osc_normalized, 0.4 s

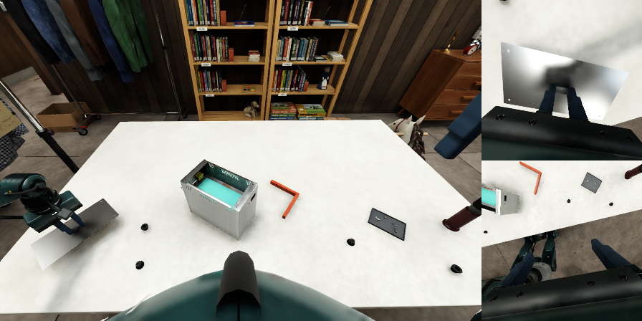R 281 -309 510, 0 0 -100, 0 -100 0, 110. L 410 538 76, -1 1 -100, -79 61 1, 23. Base. Camera 112 -1 648, 73 -1 -68, -1 -100 0

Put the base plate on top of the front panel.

[0.000, 0.000, 0.000, 0.000, 0.000, 0.000, -1.00, 0.066, -0.465, 0.243, 0.002, -0.011, 0.451, 1.00, 0.000, 0.000, 0.000]
